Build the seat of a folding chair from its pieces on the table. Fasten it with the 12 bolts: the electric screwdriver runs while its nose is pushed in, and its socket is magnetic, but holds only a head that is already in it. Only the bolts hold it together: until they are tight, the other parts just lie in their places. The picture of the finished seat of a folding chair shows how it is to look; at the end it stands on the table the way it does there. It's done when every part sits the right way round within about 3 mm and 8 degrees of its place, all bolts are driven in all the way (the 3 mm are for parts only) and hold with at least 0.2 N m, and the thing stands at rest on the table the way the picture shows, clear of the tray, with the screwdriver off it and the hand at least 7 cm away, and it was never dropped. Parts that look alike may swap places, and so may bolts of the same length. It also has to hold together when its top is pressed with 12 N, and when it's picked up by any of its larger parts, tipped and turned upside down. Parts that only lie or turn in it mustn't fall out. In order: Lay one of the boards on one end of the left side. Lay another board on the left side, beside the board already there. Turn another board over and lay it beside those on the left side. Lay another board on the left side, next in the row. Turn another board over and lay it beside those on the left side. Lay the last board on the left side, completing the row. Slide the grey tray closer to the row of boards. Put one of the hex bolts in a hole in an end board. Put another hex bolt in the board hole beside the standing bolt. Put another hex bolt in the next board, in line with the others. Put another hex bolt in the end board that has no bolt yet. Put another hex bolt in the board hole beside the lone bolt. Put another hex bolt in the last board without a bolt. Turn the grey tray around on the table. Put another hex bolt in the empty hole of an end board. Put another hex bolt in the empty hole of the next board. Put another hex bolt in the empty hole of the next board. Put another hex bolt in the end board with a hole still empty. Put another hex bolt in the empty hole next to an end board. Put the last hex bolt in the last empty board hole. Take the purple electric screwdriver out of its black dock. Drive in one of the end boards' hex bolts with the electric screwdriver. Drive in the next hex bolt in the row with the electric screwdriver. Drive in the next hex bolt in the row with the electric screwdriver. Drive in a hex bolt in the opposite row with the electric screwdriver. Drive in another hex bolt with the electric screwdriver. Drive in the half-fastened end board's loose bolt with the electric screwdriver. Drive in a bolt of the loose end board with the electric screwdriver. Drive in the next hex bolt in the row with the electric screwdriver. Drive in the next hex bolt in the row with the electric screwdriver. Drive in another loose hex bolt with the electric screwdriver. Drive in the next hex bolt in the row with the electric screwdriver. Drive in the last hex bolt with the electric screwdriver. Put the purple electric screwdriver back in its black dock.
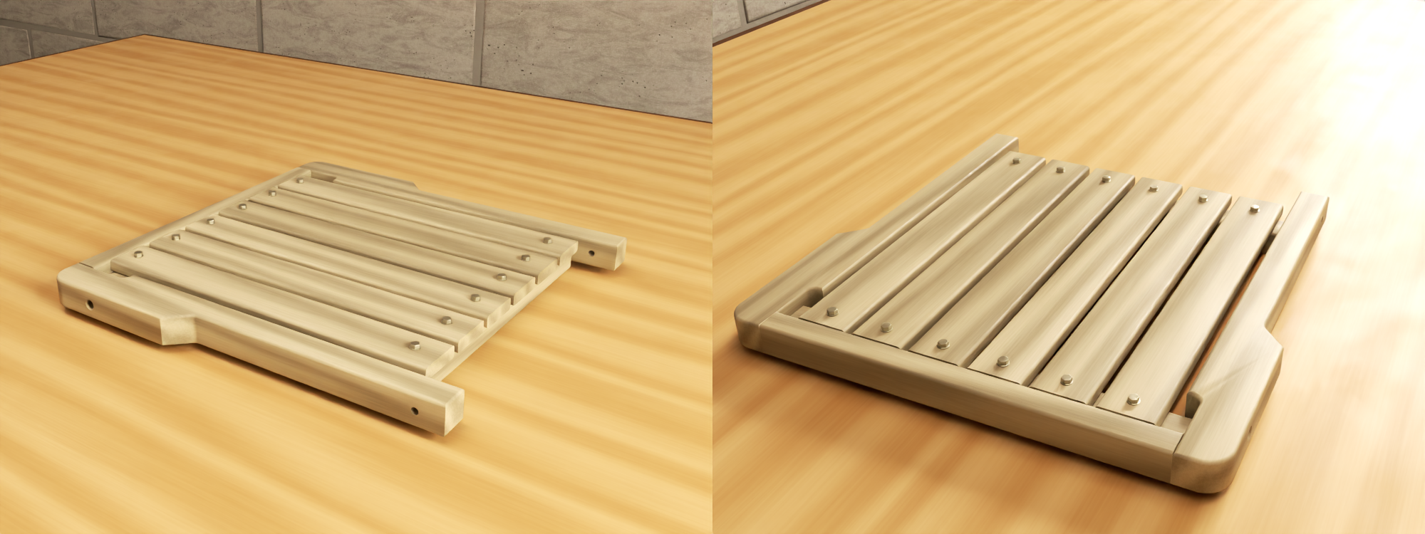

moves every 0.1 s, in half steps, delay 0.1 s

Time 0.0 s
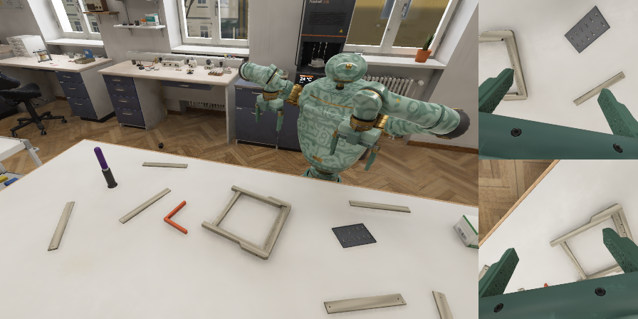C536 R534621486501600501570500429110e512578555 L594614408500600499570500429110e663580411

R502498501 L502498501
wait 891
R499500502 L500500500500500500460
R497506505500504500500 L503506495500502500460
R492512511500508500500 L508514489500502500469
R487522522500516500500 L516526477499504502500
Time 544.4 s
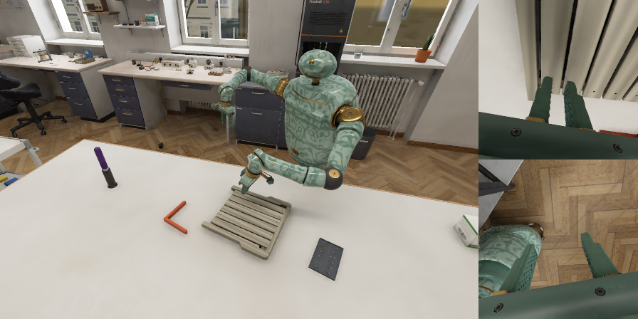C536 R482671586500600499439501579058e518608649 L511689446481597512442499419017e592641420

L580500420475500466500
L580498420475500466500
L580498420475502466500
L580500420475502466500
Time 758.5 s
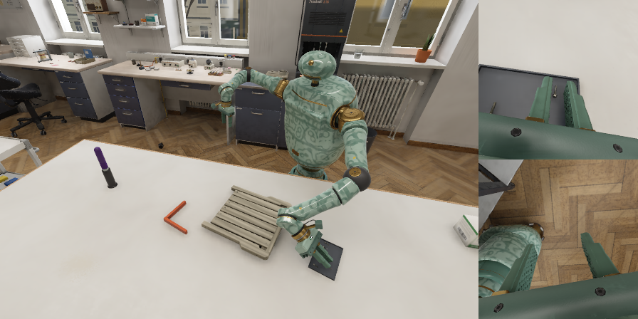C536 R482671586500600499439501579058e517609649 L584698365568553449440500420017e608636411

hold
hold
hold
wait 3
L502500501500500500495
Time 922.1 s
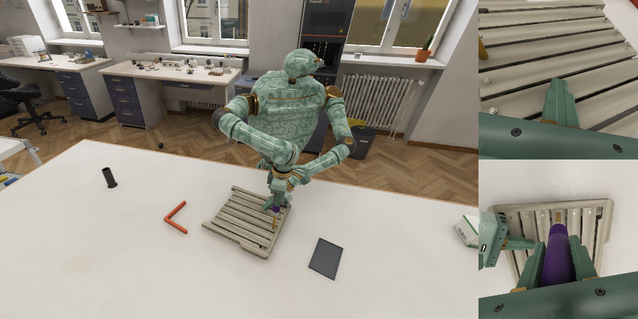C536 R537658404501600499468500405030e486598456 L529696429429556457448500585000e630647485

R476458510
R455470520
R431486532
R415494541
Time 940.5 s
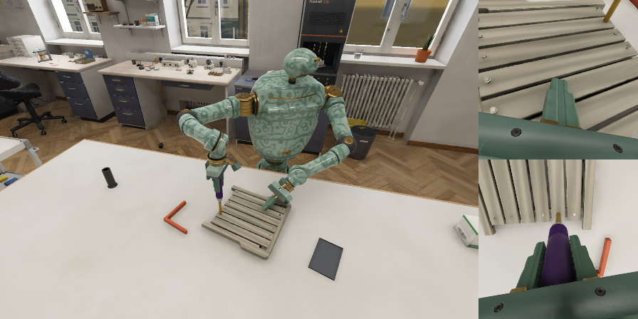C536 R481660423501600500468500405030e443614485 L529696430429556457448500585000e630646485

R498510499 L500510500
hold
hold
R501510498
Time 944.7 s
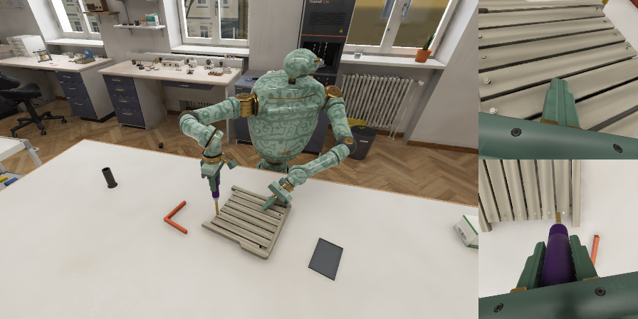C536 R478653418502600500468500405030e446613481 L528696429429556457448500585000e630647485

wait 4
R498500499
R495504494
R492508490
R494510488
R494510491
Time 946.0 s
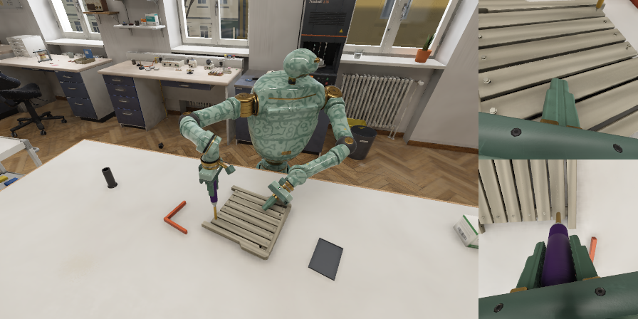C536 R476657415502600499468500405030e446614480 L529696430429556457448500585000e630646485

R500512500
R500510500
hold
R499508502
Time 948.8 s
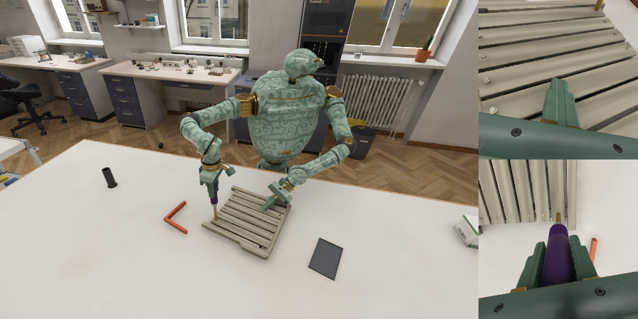C536 R476659415501600499468500405030e446615481 L529696430429556457448500585000e630647485

R500510500
hold
hold
R499510502
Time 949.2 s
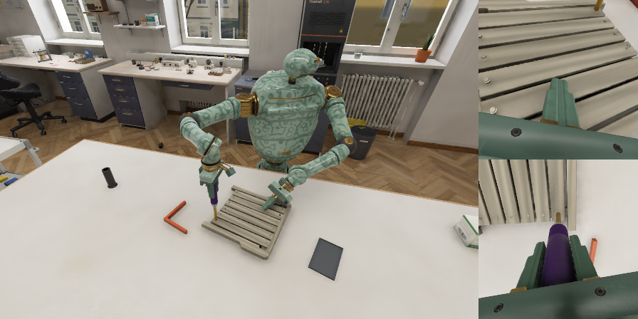C536 R476659415501600499468500405030e446615481 L529696430429556457448500585000e630647485

hold
R500510500
R500510500
R500510500
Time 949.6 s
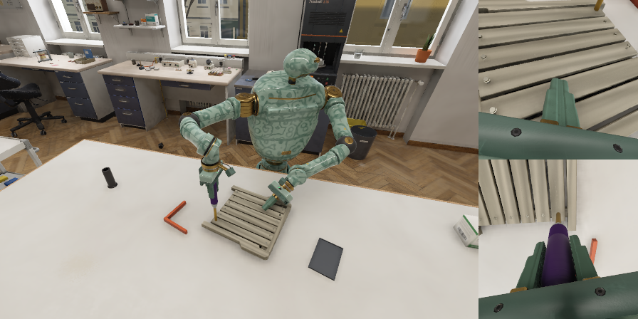C536 R476659415501600499468500405030e446615481 L529696430429556457448500585000e630647485

hold
R500510500
hold
R500512500
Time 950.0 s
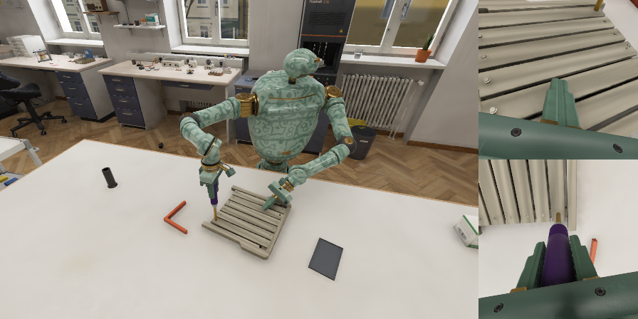C536 R476660415501600499468500405030e446615481 L529696430429556457448500585000e630647485

hold
hold
L500512500
hold
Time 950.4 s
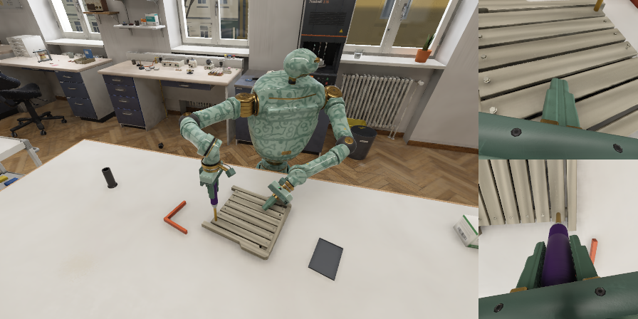C536 R476660415501600499468500405030e446615481 L529696430429556457448500585000e630647485

hold
hold
R499512502
hold
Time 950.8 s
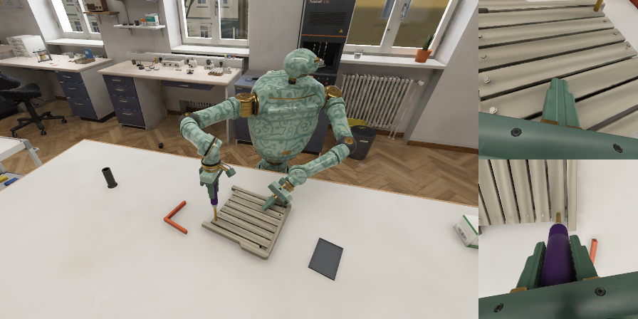C536 R476660415501600499468500405030e446615481 L529696430429556457448500585000e630647485

hold
hold
hold
hold
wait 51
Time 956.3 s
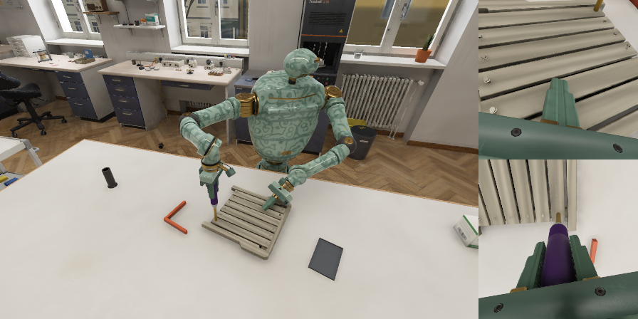C536 R476660415501600499468499405030e446615481 L529696430429556457448500585000e630647485

hold
hold
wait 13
R500510500
R500504500
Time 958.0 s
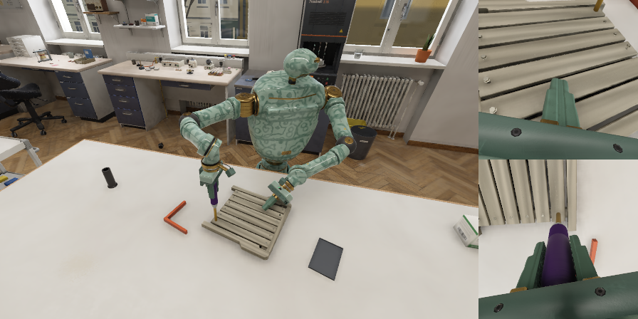C536 R476660415501600499468499405030e446615481 L529696430429556457448500585000e630647485

R500496500
R499480502
R502468504
R509458516
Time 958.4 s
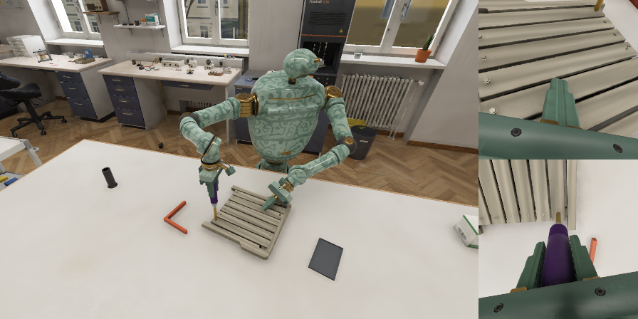C536 R476656415502600500468500405030e446614481 L528696429429556457448500585000e630647485

R518462530
R528478551 L502506501
R537492570 L502500501
R541498585 L496488509502494497500
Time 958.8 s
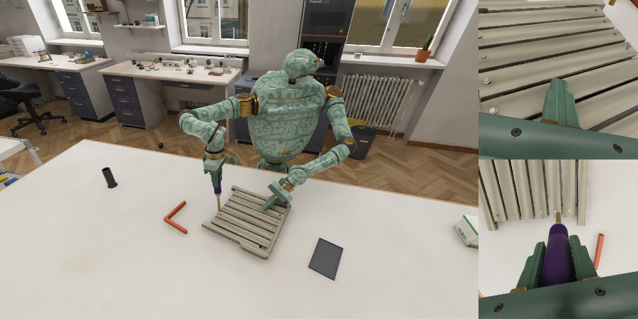C536 R482651425501600499468500405030e443613485 L529696429429556457448500585000e630646485

R544494591 L490478522502488497500
R545496592 L482482546501478498500
R548500589 L481494562498470499500
R544504580 L484504555497468500500
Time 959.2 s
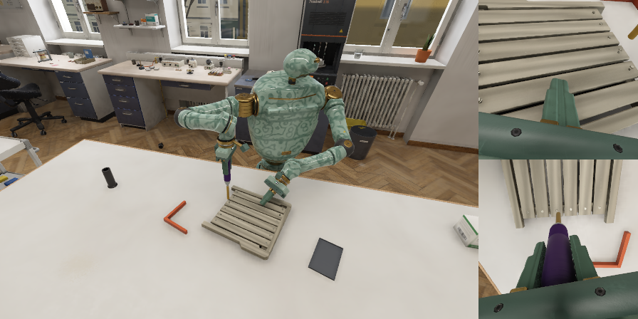C536 R491651444501600499468500405030e439613492 L526693438437558448436500577000e628656490

R539506566 L485512539499474502500
R528506544 L491514523500486500500
R514508525 L496512509
R506504512
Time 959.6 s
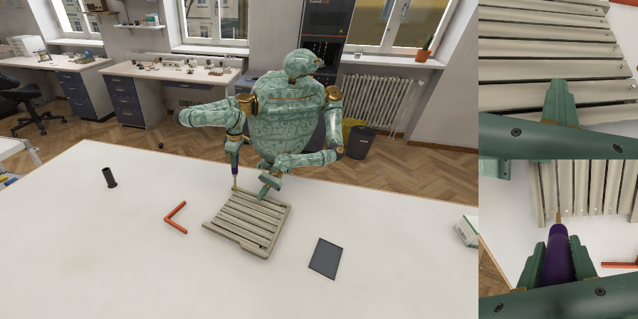C536 R497652454501600500468500405030e438613494 L524696443444557440427500568000e624663495

R502500504
L500500503
hold
hold
hold
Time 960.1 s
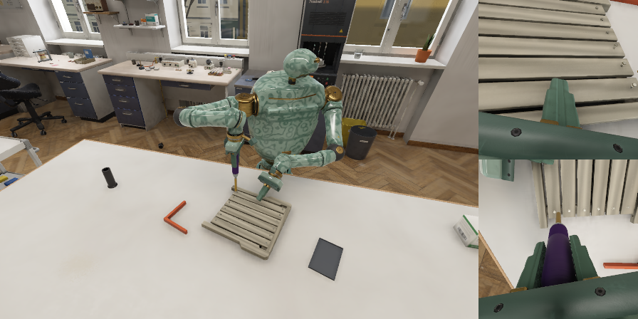C536 R497653455502600500468501405030e438613494 L523696443444557440427500569000e624663495

hold
L500504500
L500506500
L500506503
L502508501
L502508501
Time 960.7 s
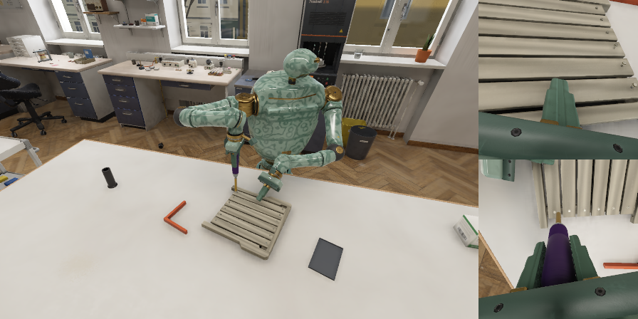C536 R497653455502600500468501405030e438613494 L523696443444557440427500569000e624664496

hold
hold
hold
hold
L502510501
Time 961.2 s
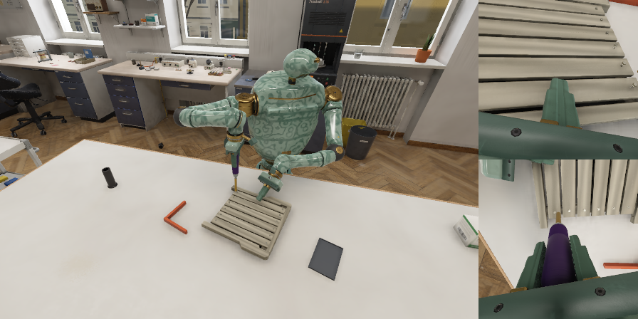C536 R497653455502600500468501405030e438613494 L523696443443556440427500569000e624664496

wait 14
R502500504
R504504508
R508508510
R506508509
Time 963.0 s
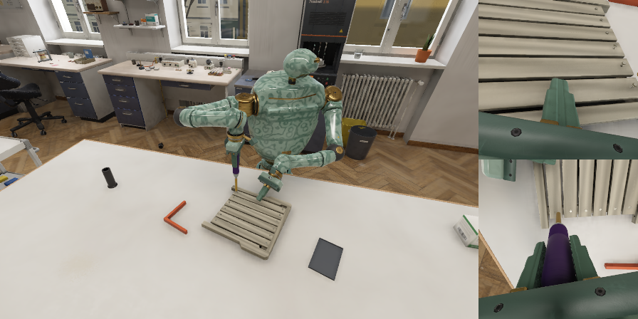C536 R498654456502600500468500405030e438614494 L523696443443556440427500569000e624664496

R504508508
R502508504
R499508502
R498508499
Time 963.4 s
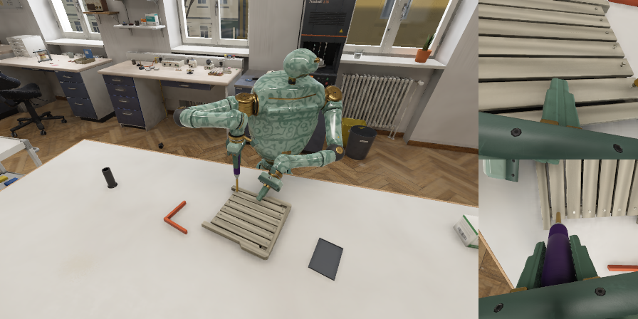C536 R499656457502600500468501405030e437614494 L523696443443556440427500569000e624664496

R500510500
R500510500
R499508502
R500508500
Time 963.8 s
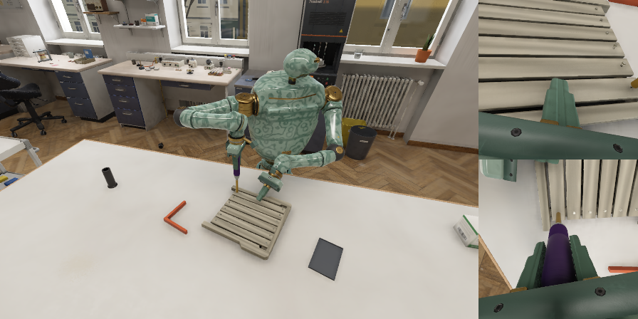C536 R499658457502600500468500405030e437614495 L523696443443556440427500569000e624664496

hold
R500506500
hold
R499508502
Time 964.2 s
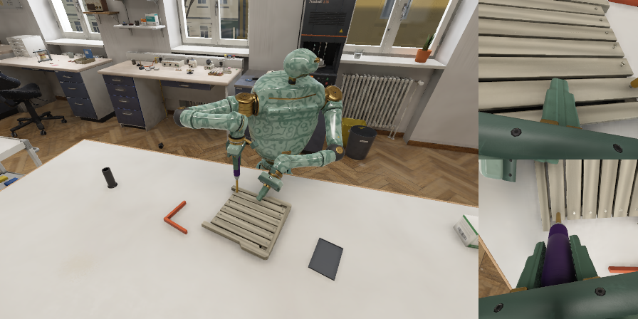C536 R499658457501600500468500405030e437614495 L523696444443556440427500569000e624664496

hold
hold
R498506499
R498508499
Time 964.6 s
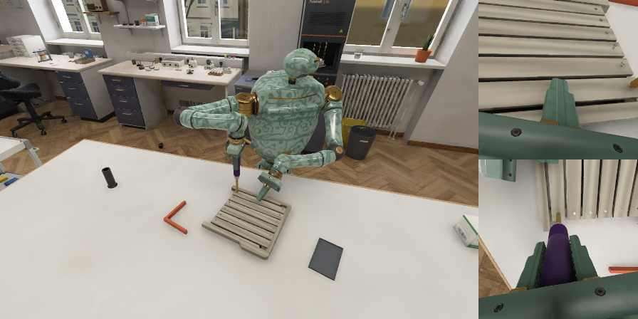C536 R499658457502600500468500405030e437614495 L523696444443556440427500569000e624664496

hold
hold
R500506500
hold
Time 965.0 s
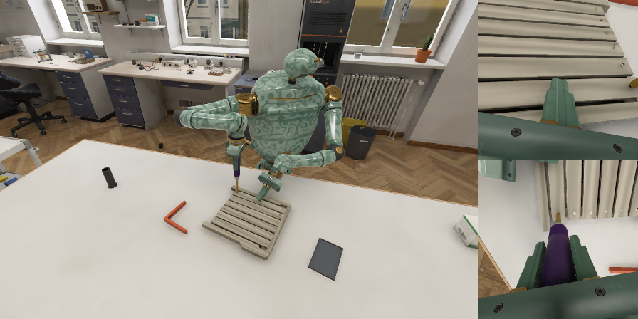C536 R499658457502600500468500405030e437615495 L523696444443556440427500569000e624664496

hold
Re500518500
hold
hold
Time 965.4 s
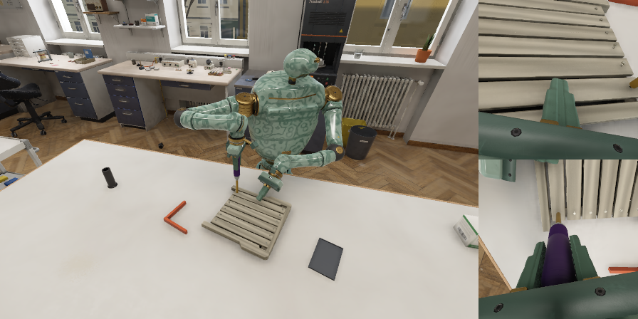C536 R499659457502600500468500405030e437617494 L523696444443556440427500569000e624664496

hold
hold
hold
hold
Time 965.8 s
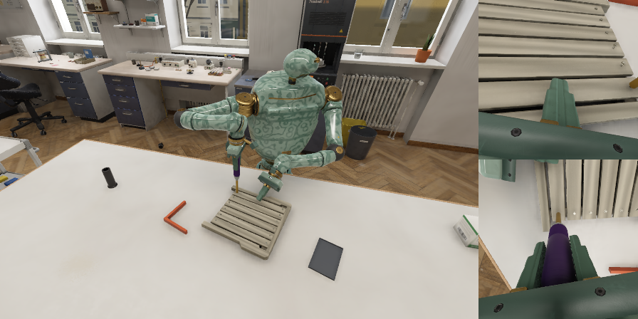C536 R499659457502600500468500405030e437617494 L523696444443556440427500569000e624664496

hold
hold
hold
hold
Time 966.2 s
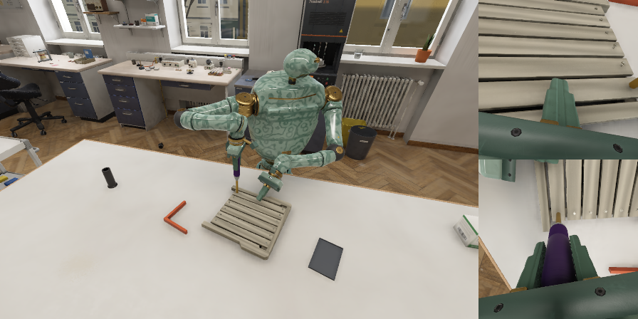C536 R499659457502600500468500405030e437617494 L523696444443556440427500569000e624664496

R500506500
R500508500
hold
hold
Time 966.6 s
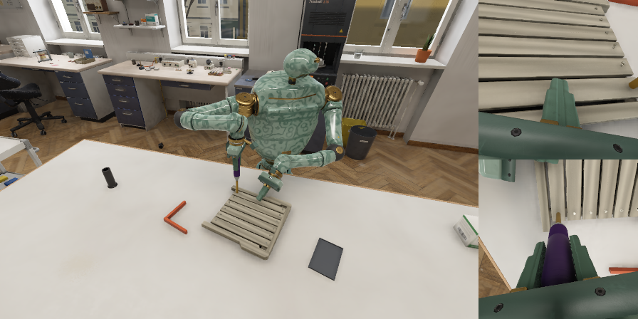C536 R499659457502600500468500405030e437617494 L523696444443556440427500569000e624664496

R500508500
hold
hold
hold
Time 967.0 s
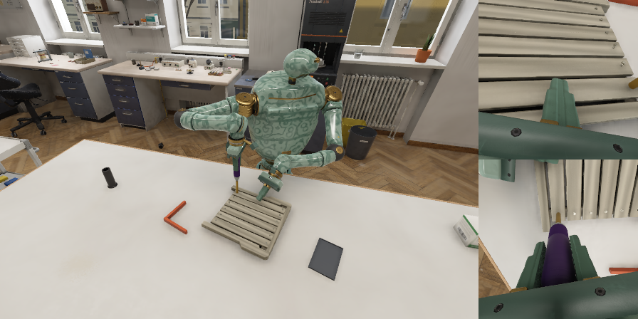C536 R499659457502600500468500405030e437617494 L523696444443556440427500569000e624664496

R500508500
hold
hold
hold
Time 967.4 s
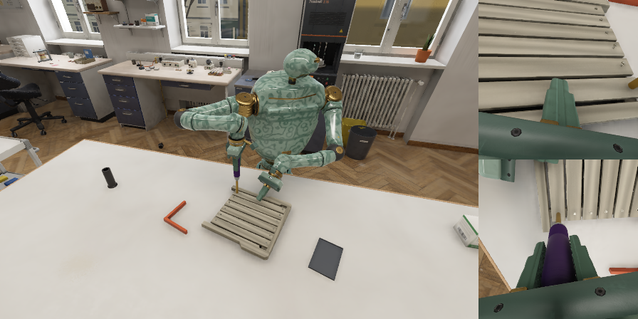C536 R499659457501600500468500405030e437617494 L523696444443556440427500569000e624664496

R500508500
hold
hold
hold
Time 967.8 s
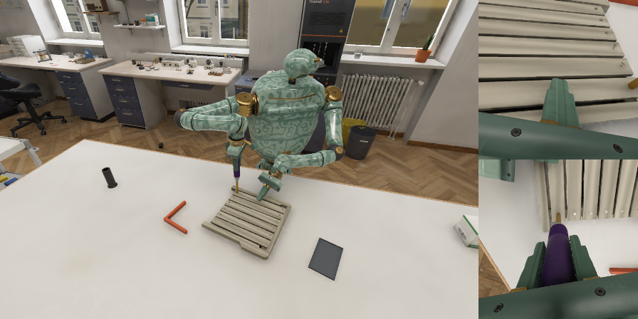C536 R499660457501600500468500405030e437617494 L523696444443556440427500569000e624664496

R498508499
hold
hold
hold
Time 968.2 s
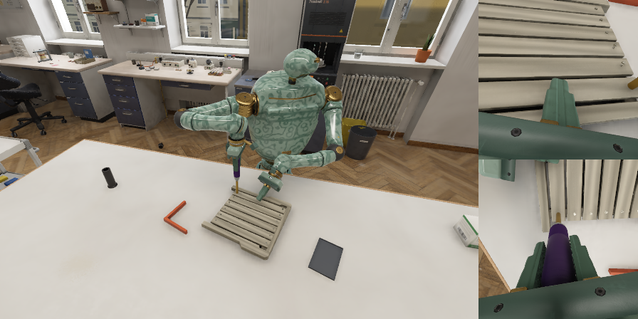C536 R499660457502600500468500405030e437617495 L523696444443556440427500569000e624664496

R500508500
hold
L500512500
hold
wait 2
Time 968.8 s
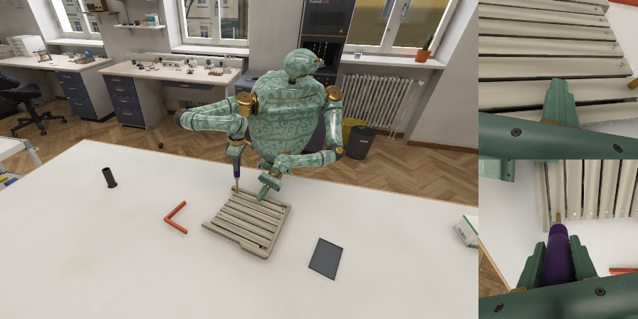C536 R499660457501600500468500405030e437617494 L523696444443556440427500569000e624664496

hold
hold
Re500516503
Le500496497
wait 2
